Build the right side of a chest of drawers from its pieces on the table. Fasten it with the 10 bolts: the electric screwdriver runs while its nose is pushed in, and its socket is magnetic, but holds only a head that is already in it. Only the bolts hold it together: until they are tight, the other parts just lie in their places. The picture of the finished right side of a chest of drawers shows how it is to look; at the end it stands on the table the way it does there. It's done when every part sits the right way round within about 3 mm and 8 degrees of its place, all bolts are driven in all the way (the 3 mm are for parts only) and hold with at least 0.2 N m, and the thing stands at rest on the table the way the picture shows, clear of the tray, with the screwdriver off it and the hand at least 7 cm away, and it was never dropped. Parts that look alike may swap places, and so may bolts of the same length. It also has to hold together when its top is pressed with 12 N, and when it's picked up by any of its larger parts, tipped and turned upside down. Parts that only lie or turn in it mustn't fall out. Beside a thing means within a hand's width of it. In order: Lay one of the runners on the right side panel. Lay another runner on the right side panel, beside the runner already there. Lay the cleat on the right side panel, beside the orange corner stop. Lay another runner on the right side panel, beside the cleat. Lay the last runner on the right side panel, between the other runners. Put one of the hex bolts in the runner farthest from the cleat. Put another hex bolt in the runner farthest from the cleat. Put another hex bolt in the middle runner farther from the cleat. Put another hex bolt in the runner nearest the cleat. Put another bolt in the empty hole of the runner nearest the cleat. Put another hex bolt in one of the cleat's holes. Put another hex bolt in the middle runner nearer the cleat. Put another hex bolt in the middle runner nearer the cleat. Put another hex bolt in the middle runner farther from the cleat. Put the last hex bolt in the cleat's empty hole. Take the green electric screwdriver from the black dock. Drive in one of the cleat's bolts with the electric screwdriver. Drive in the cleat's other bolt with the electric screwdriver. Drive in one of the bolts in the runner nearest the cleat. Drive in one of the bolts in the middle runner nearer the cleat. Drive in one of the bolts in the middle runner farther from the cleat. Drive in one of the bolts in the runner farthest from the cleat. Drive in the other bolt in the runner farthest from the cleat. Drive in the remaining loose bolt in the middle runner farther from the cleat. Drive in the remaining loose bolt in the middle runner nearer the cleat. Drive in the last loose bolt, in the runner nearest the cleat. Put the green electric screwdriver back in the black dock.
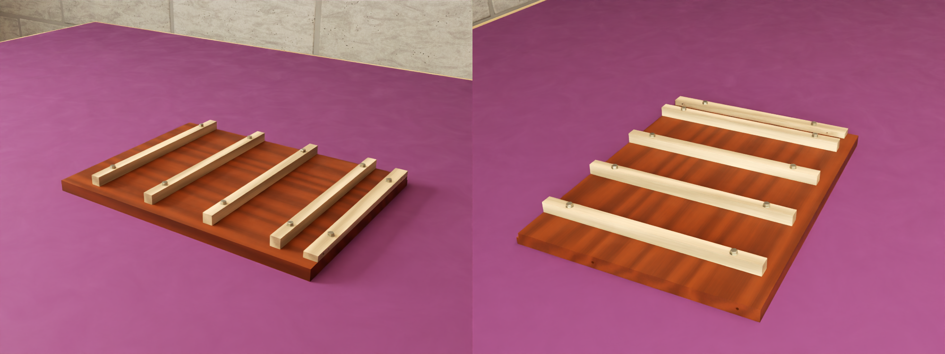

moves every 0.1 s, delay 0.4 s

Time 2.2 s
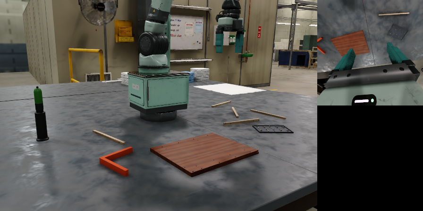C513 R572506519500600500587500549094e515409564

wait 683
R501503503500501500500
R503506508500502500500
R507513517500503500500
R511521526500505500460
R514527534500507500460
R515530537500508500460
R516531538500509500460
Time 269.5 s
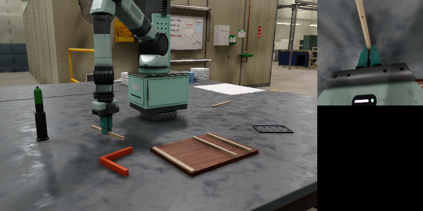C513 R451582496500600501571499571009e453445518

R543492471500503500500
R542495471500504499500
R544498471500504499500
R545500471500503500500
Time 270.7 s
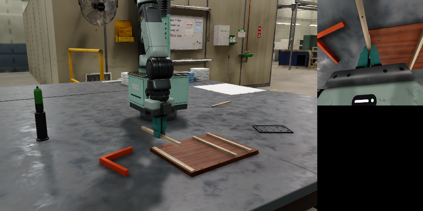C513 R506577459500600501582499558009e490451502

R509515493500501500500
R504511497
hold
hold
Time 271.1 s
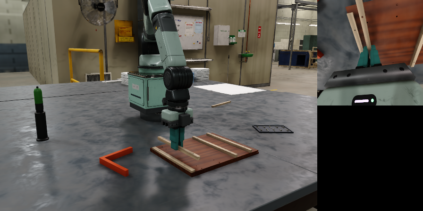C513 R517584451501600501583499556009e498461497

R500500500
hold
hold
hold
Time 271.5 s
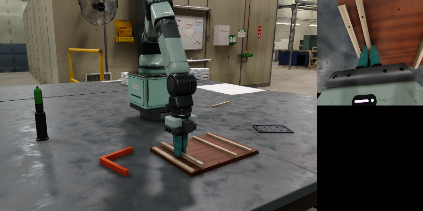C513 R518587451500600501583499555009e499463496

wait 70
R500501500
R500502500
R500502499
R500502499
R500502500
hold
R500501500
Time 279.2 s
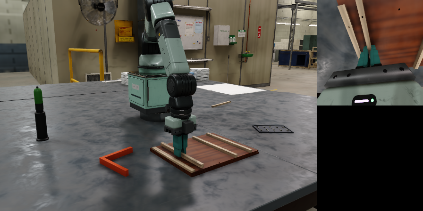C513 R518588450500600501583499555009e499464496

R500502500
hold
R500501500
hold
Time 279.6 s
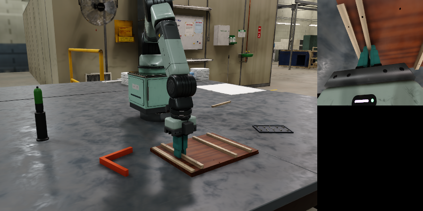C513 R518588450500600501583499555009e499464496

hold
hold
hold
hold
Re506499501
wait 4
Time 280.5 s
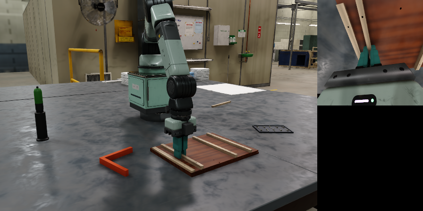C513 R518589450500600501583499555009e500465496

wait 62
R500500500500500500515
R500500500500500500510
hold
hold
hold
hold
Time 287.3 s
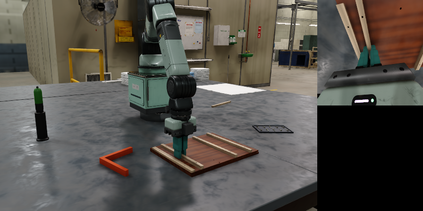C513 R518589450500600501583499555009e501465496

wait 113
R500498500
R500492501
R503484506500501500500
R511477517500503500500
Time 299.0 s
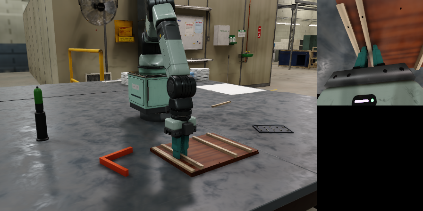C513 R518589450500600501583499555019e501465496

R518475529500506500500
R523478538500508500500
R525483543500509500500
R526486545501509500500
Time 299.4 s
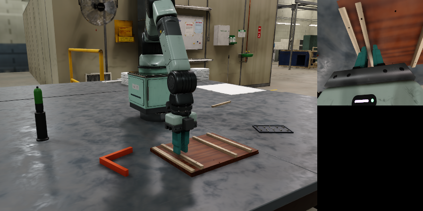C513 R520583454500600500585500553019e502458499

R523490538501507500500
R513495521501504500500e507491509
Re495499500
R503499506500502500506e494499499
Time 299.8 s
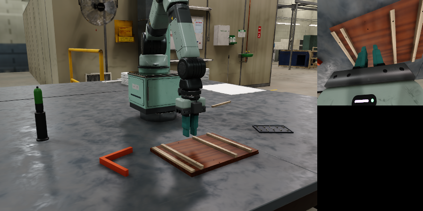C513 R530574472500600500591500542019e512445508

R514496522500505500500
R522493538500508500500
R526492546500509500500
R525494547500509500500
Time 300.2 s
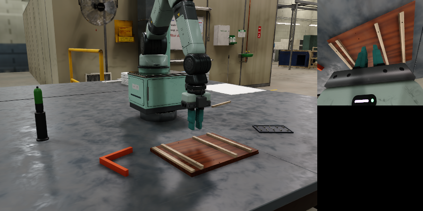C513 R534573478500600500593500538019e513442510

R525494549501509500500
R524495549501509500500
R524495549500510500500
R523496548500510500500
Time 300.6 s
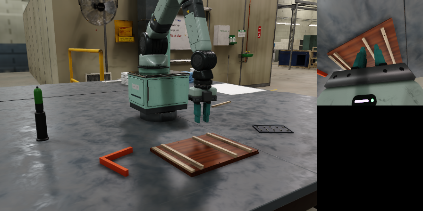C513 R545570496500600500597500526025e525436520

R523497551500509500500
R522498552501509500500
R522498551501510500500
R523498550501510500500
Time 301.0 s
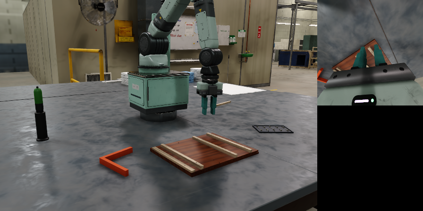C513 R555568517500600500599500511025e537431534

R522498548500509500500
R520499549500509500500
R521500550500509500500
R521500551501509500500
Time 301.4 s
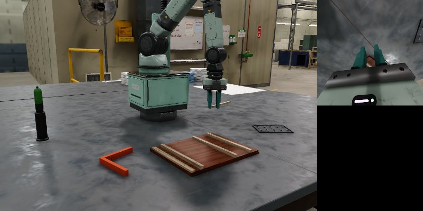C513 R565567539500600501600500496025e547429550

R520501551501509500500
R519502552500509500500
R518502551500509500500
R518503550501510500500
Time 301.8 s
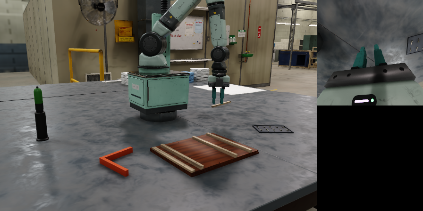C513 R574567561500600500598500483025e555429569

R518504550501510500500
R517504549500509500500
R516504549500509499500
R514506550500509499500
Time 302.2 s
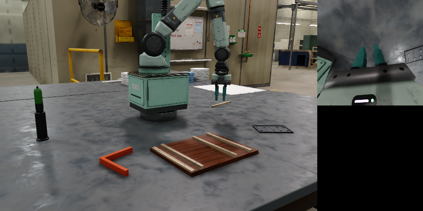C513 R582568583500600501595501468025e558431589

R513506551500509500500e496513539
R514507553500509500500
R515507552500510500500
R515507552500509500500
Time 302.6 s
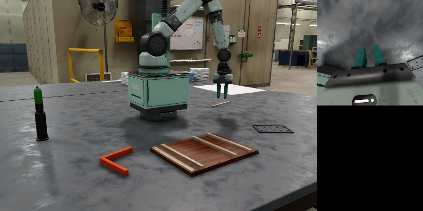C513 R589570605500600500590500455025e557436608

R514509553500509500500
R513511552501509499500
R512513551501509499500e497525527
R510516549500509500500e502526519
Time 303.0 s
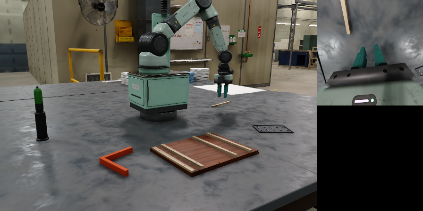C513 R595573628500600500582500443025e554444626

R508519540500507500500e507525512
R506520529500505499500e508523508
R504518516501503499500
R502514508
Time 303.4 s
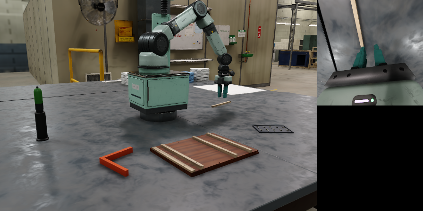C513 R600579650500600500574500432025e553455638

R501507503
R500502501500500500500
hold
hold
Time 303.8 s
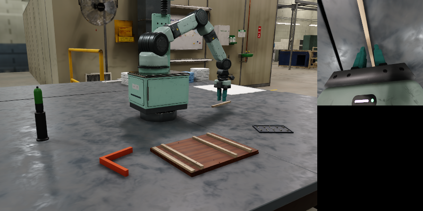C513 R602586658500600500570500429025e556463640

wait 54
R501503500
R503508500
R503510500
R502509500
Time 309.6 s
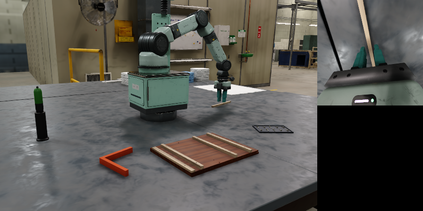C513 R602587659500600500570500429025e556463641

R501506499
R502502498
R502499497
R503497497
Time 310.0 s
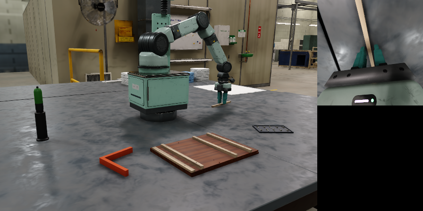C513 R603590659500600500570500429025e557467641

R504496496
R505495496
R504496496
R504498496
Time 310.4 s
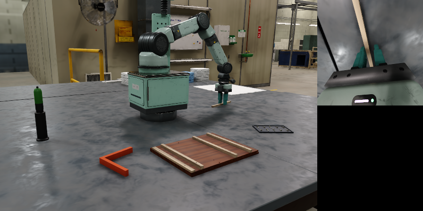C513 R604590658500600500570500429025e558467640

R504500495
R505500495
R504499496
R501498499
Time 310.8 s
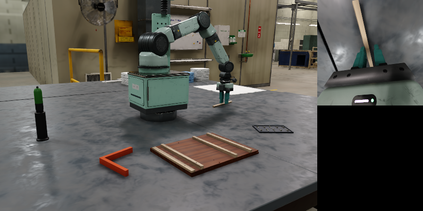C513 R606589656500600500570500429026e558466639

R498497502
R494498506
R494499506
hold
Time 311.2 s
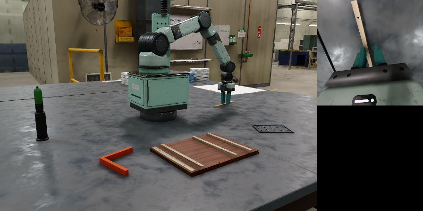C513 R607589654500600500570500429025e559466638

hold
R500500501
hold
hold
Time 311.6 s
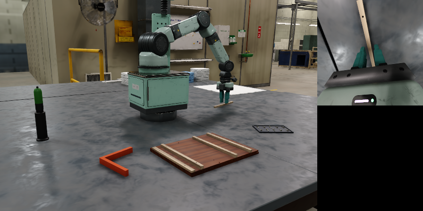C513 R606588656500600500570500429025e558465639

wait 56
R500501500
R499505500
R499508500
R500509500
R500507500
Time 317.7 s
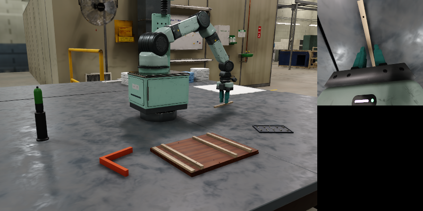C513 R606588656500600500570500429025e558465639

hold
R500501500
R500500500500500500475
hold
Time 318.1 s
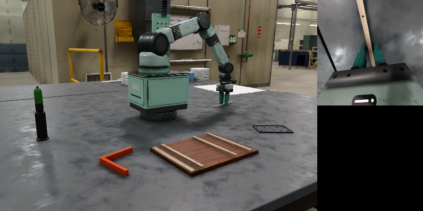C513 R605591656500600500570500429025e559468640

hold
hold
hold
hold
hold
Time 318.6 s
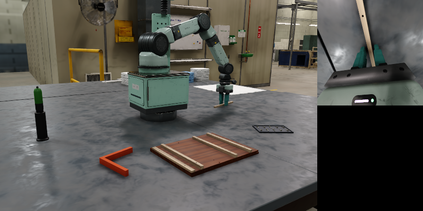C513 R605592656500600500570500429013e559468640

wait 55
R500494499
R499487497
R495479488500498500500
R491473477500495500500
R488473466500493501500
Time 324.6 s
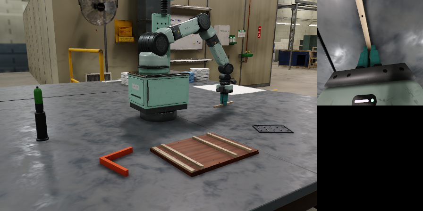C513 R605591656500600500570500429009e559467639

R485477458500492501500
R483481454500491500500
R483484453499490500500
R483487452499490501500
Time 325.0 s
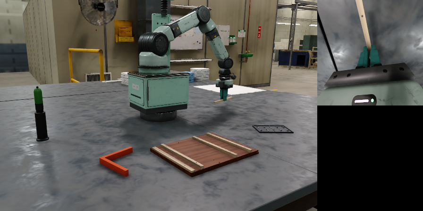C513 R602580647500600501575500433009e557455633

R483487449500490501500
R481489449500490500500
R480491450499490500500
R481494450499490501500
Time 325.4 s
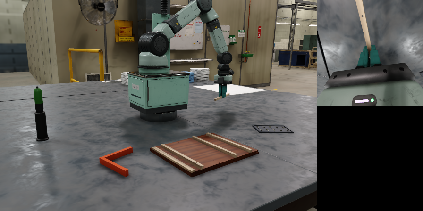C513 R594573626500600500583500445009e557442619

R482495449500490501500
R482496449500490500500
R482497450500490500500
R481497449499490500500
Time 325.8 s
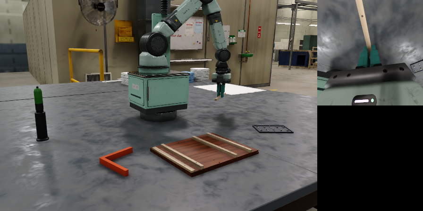C513 R586569604500600500591500458009e557434602

R481497450499490500500
R481498448500490500500
R482500448500490501500
R482500449499490501500
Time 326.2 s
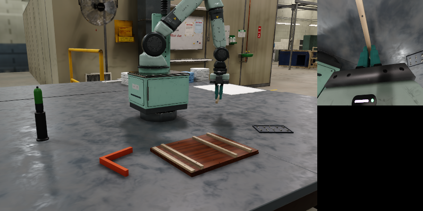C513 R578567582500600500596500473009e557430584

R481500448499490500500
R482499450500490500500
R482500450500489500500
R482501449499490500500
